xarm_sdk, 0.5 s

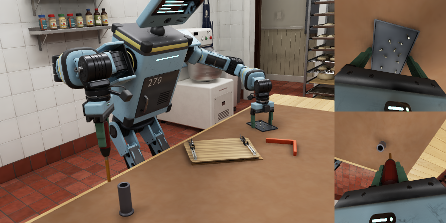R 474 -654 1027, 0 0 -100, 57 -82 0, 31. L 482 360 773, 0 0 -100, 50 87 0, 96. Base. Camera 1174 -1157 1352, -64 71 -29, 75 65 -6
right.set_servo_cartesian([474.2, -653.6, 1026.7, 179.9, -0.1, 35.0])
right.set_gripper_position(236)
left.set_servo_cartesian([482.0, 359.9, 772.6, -180.0, 0.1, 149.9])
left.set_gripper_position(741)
base.move(0.0, 0.0, 0.0)

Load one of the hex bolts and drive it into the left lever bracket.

right.set_servo_cartesian([473.6, -653.7, 1028.2, 179.8, -0.1, 35.0])
right.set_gripper_position(3)
left.set_servo_cartesian([482.2, 359.9, 773.5, -180.0, 0.2, 149.9])
left.set_gripper_position(841)
base.move(0.1, 0.1, 0.0)
